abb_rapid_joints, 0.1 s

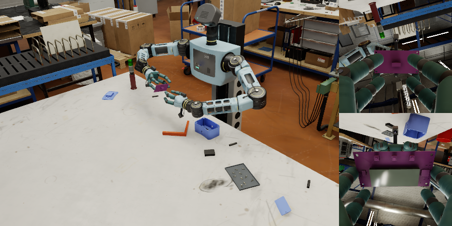R joints 78 58 -79 113 -35 39 10, 438 -8 213, 0 97 -26, -97 -7 -25, 92, tips 19 -55 131, 19 53 131, -19 45 133, -19 -46 133. L joints 57 65 -74 109 -7 44 -28, 443 64 171, 5 -100 2, 97 6 25, 30, tips 19 23 131, 19 -23 131, -19 -23 131, -19 23 131. Torso joints 561. Base. Camera 1310 1264 929, -50 -70 -51, -79 61 -6
T_ROB_R: MoveAbsJ [77.7,57.8,-79.1,113.5,-34.6,39.3,9.7], vmax, fine, tool0;
T_ROB_R: g_MoveTo 91.7;
T_ROB_R: Set_thumb [18.6,-55.0,131.3];
T_ROB_R: Set_index [18.6,52.9,131.4];
T_ROB_R: Set_middle [-18.6,45.4,133.0];
T_ROB_R: Set_ring [-18.6,-45.8,133.0];
T_ROB_L: MoveAbsJ [57.3,64.5,-73.6,109.1,-7.1,44.0,-27.6], vmax, fine, tool0;
T_ROB_L: g_MoveTo 30.4;
T_ROB_L: Set_thumb [18.6,23.2,130.9];
T_ROB_L: Set_index [18.6,-23.4,130.8];
T_ROB_L: Set_middle [-18.6,-23.4,130.8];
T_ROB_L: Set_ring [-18.6,23.5,131.1];
Set_torso [560.8];
Set_base [0.0,0.0,0.0];

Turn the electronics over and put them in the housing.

T_ROB_R: MoveAbsJ [77.3,57.1,-79.2,113.7,-34.8,38.0,9.6], vmax, fine, tool0;
T_ROB_R: g_MoveTo 76.7;
T_ROB_R: Set_thumb [18.6,-50.8,132.8];
T_ROB_R: Set_index [18.6,45.7,132.1];
T_ROB_R: Set_middle [-18.6,45.2,133.0];
T_ROB_R: Set_ring [-18.6,-46.1,133.1];
T_ROB_L: MoveAbsJ [57.4,63.9,-73.7,109.5,-7.5,42.8,-27.5], vmax, fine, tool0;
T_ROB_L: g_MoveTo 30.7;
T_ROB_L: Set_thumb [18.6,23.3,130.9];
T_ROB_L: Set_index [18.6,-23.6,130.9];
T_ROB_L: Set_middle [-18.6,-23.5,130.9];
T_ROB_L: Set_ring [-18.6,23.1,130.9];
Set_base [-0.2,0.0,0.0];
